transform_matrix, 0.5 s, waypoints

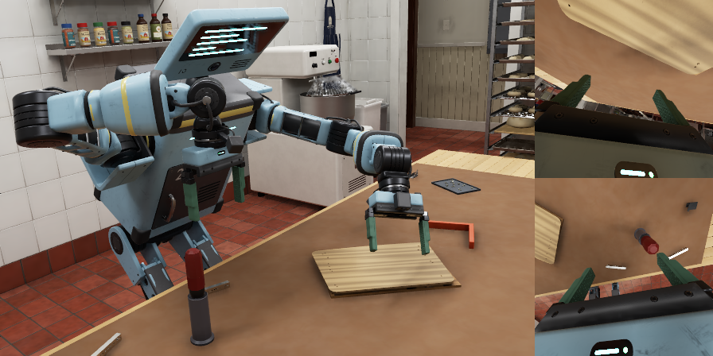R 495 -300 1027, 0 0 -100, 0 -100 0, 110. L 718 21 870, 36 -51 -78, 65 74 -18, 110. Base. Camera 1190 -922 1352, -64 71 -29, 75 65 -6
right matrix: 1.000 -0.004 0.004 0.495 -0.004 -1.000 -0.002 -0.300 0.004 0.002 -1.000 1.027; gripper: 0.110
left matrix: -0.667 0.650 0.364 0.718 0.440 0.738 -0.511 0.021 -0.601 -0.181 -0.779 0.870; gripper: 0.110
base: 0.000 0.000 0.000

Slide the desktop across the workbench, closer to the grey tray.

right matrix: 1.000 -0.004 0.004 0.495 -0.004 -1.000 -0.001 -0.300 0.004 0.001 -1.000 1.027
left matrix: -0.579 0.706 0.407 0.724 0.575 0.708 -0.410 -0.004 -0.578 -0.003 -0.816 0.876
